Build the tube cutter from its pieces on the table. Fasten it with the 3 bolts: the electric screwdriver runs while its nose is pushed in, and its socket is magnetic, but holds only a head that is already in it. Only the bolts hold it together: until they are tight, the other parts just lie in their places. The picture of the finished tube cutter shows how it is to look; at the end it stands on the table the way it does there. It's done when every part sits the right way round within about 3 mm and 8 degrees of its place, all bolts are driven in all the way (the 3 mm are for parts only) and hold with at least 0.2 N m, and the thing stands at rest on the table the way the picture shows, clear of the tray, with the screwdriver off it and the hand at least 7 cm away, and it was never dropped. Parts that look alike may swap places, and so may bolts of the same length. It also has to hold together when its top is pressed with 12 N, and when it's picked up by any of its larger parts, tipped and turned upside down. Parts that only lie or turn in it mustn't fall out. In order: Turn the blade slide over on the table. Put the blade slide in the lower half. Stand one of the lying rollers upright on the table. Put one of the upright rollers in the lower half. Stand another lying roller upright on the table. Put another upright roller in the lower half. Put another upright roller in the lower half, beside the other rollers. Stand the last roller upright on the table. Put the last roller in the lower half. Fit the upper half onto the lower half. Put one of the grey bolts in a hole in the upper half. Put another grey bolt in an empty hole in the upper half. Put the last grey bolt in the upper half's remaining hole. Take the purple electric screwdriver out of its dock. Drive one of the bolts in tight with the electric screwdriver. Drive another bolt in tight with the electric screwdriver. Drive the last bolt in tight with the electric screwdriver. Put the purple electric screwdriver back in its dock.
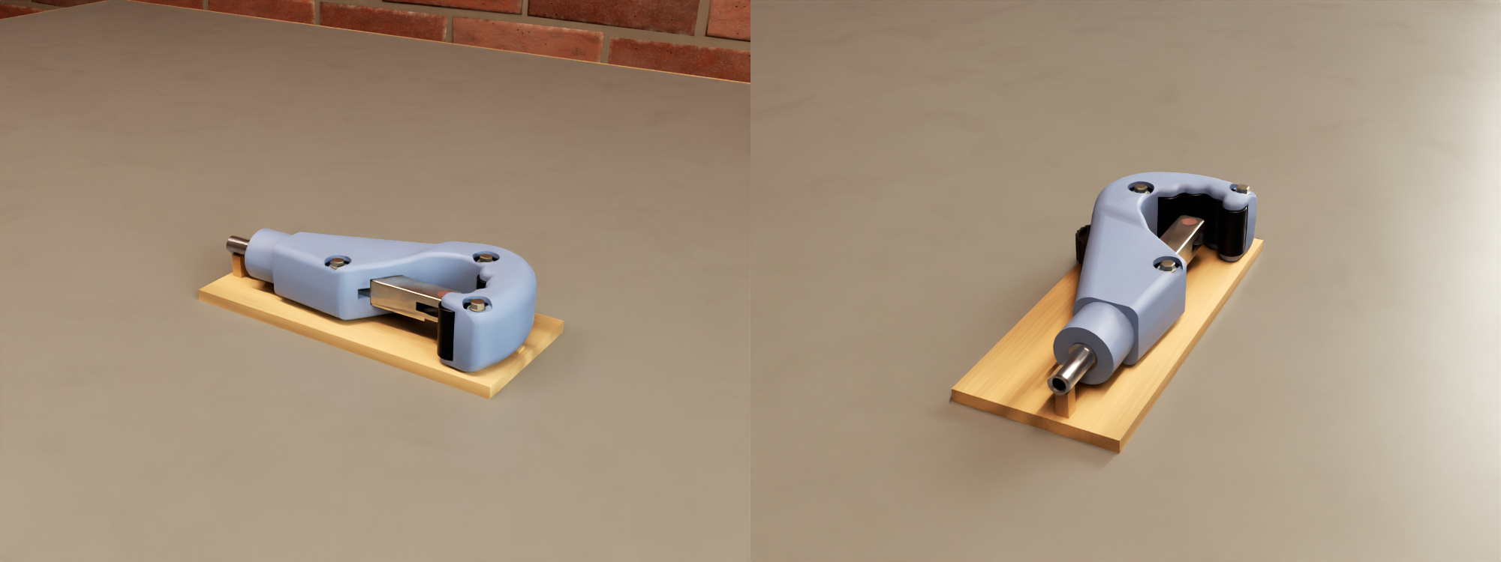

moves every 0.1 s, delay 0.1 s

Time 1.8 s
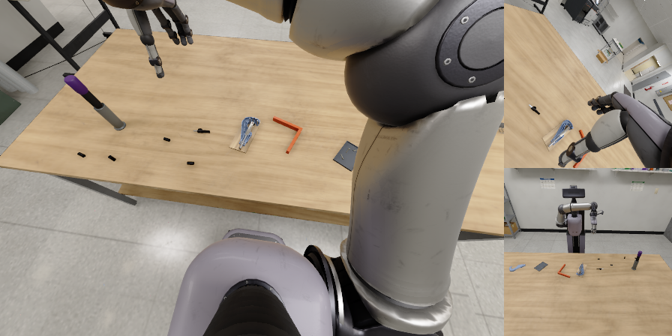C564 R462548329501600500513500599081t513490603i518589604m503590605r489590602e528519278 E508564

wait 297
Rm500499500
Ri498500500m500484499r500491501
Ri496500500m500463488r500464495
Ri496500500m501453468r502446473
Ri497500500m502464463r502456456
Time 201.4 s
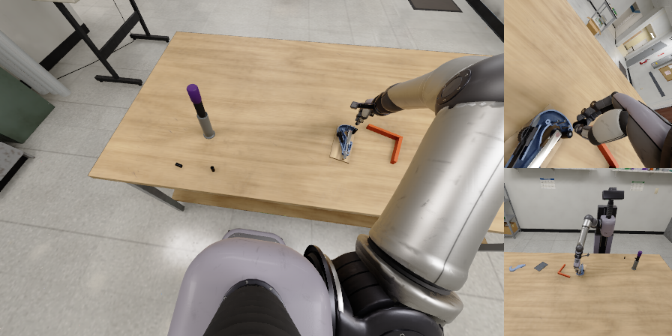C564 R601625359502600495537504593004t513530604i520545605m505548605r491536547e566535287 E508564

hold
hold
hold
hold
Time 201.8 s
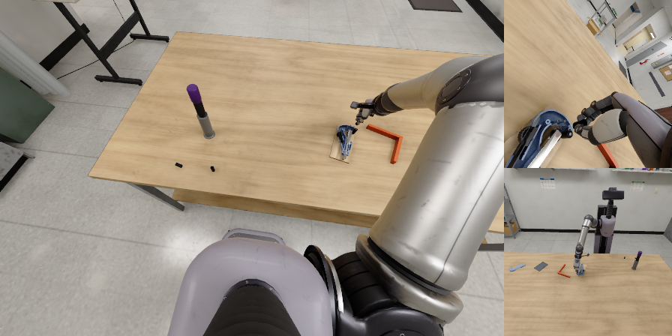C564 R601625359502600495537504593005t513530604i520546605m505548605r491536547e566535287 E508564

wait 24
Ri499495498
hold
hold
Rm499493497
hold
hold
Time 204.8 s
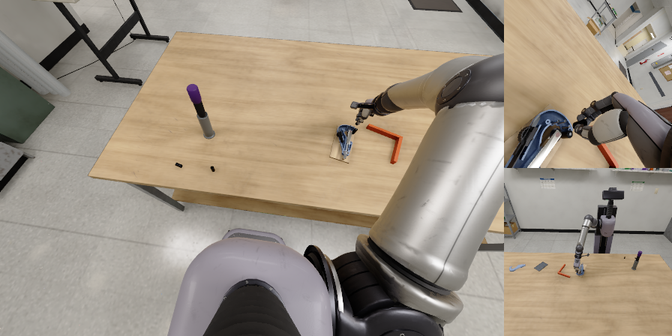C564 R601625359502600495537504593004t513530604i520545605m505547605r491536547e566535287 E508564

Rm500494497
hold
hold
hold
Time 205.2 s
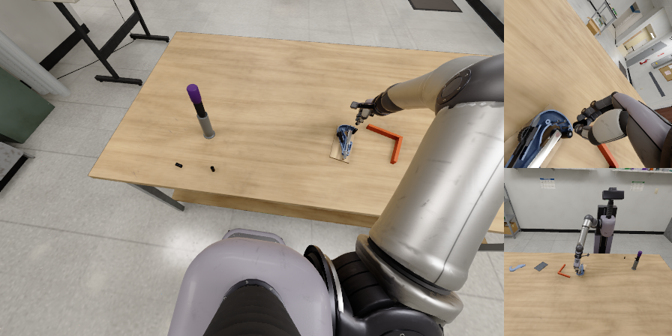C564 R601625359502600495537504593004t513530604i520545605m505547605r491536547e566535287 E508564

hold
hold
Rt500510497
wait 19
Rt499510497
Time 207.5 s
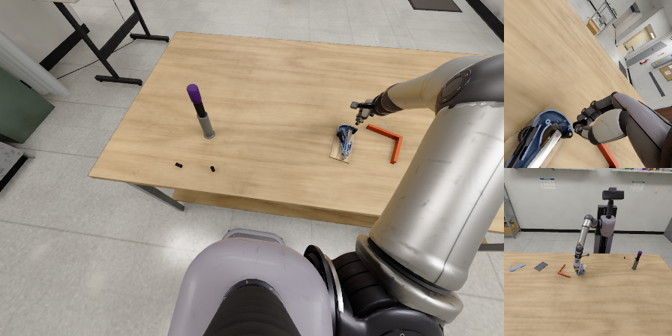C564 R601625359502600495537504593004t513530604i520545605m505547605r491536547e566535287 E508564

hold
hold
hold
Rt500510497
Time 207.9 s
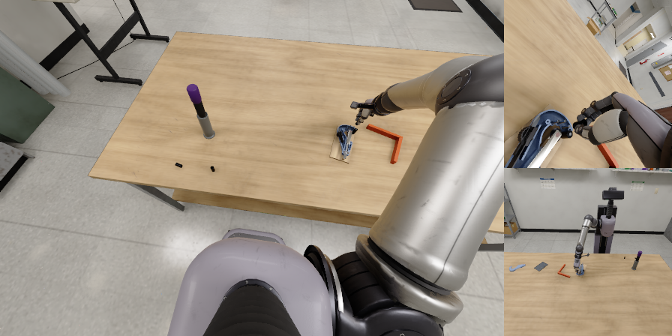C564 R601625359502600495537504593004t513530604i520545605m505547605r491536547e566535287 E508564

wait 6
Rt501511497
hold
hold
hold
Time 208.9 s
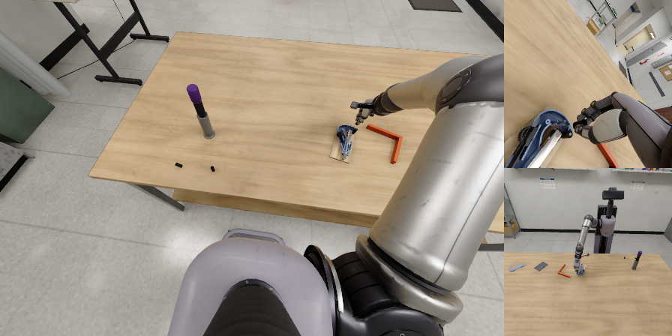C564 R601625359502600495537504593004t513530604i520545605m505548605r491536547e566535287 E508564

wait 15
R498500499
R498502499
R497504500
R497505500
